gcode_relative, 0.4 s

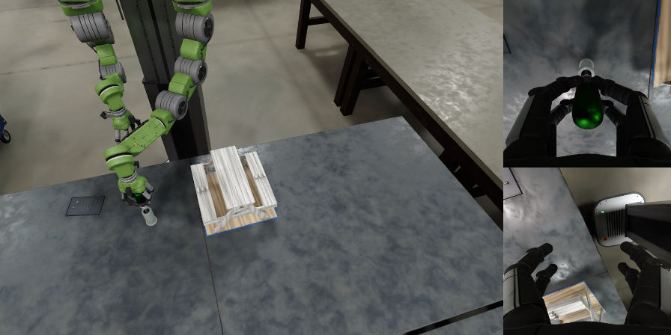R 293 -114 963, -1 2 -100, -99 16 1, 100, tips 19 -59 146, 18 58 147, -18 59 147, -18 -58 147. L 588 -17 926, 1 0 -100, 0 100 0, 11, tips 19 13 143, 18 -14 143, -18 -13 143, -18 13 143. Base. Camera 1209 404 1909, -62 1 -78, 0 100 0

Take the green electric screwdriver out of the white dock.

T1 G91 G1 X81.9 Y-7.5 Z-24.4 A0.3 B-0.3 C-15.6 S75.1
T1 M100 (thumb) 0.0 8.2 0.3
T1 M100 (index) 0.0 -13.6 -5.8
T1 M100 (middle) 0.0 -12.8 -3.3
T1 M100 (ring) 0.0 13.1 -3.8
T2 G91 G1 X0.9 Y0.4 Z54.5 A0.0 B0.0 C0.0 S0.0
